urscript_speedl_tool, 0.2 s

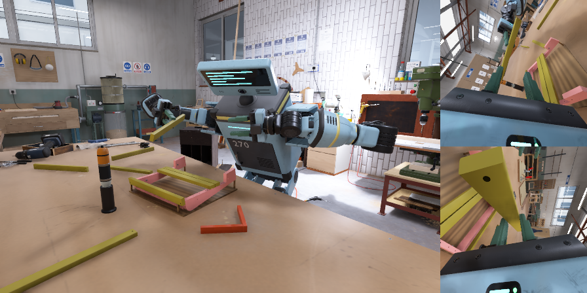R -200 124 1021, 52 31 -80, 29 -94 -18, 26. L 46 129 918, -93 8 35, 16 97 20, 44. Base. Camera 1153, 0 22 98, 100 0 0

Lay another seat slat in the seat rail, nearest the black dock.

speedl(in_tool([0.182, 0.064, 0.122, -0.61, 0.30, 0.18]), a=5) # right
rq_move(254) # right
speedl(in_tool([0.061, 0.000, 0.115, 0.07, 0.52, 0.48]), a=5) # left
rq_move(153) # left
set_base([0.000, 0.000, 0.00])
